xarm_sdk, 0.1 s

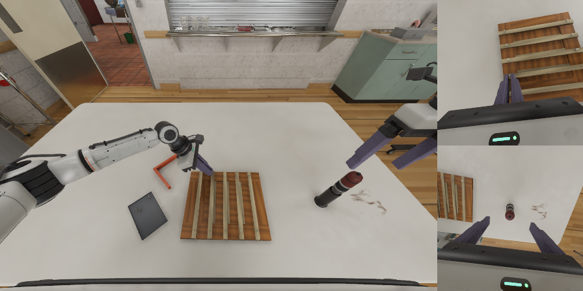R 369 -414 275, 0 0 -100, 0 -100 0, 114. L 485 39 52, 0 -48 -88, -100 2 -1, 6. Base. Head 0 48. Camera 149 0 590, 67 0 -74, 0 -100 0
right.set_servo_cartesian([369.0, -413.9, 275.2, -179.9, -0.2, -0.1])
right.set_gripper_position(755)
left.set_servo_cartesian([484.7, 39.1, 52.2, -179.5, -28.6, -91.2])
left.set_gripper_position(40)
base.move(0.0, 0.0, 0.0)
head.move(-0.1, 48.0)

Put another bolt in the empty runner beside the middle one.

left.set_servo_cartesian([484.7, 39.2, 48.0, -179.5, -28.6, -91.2])
left.set_gripper_position(0)
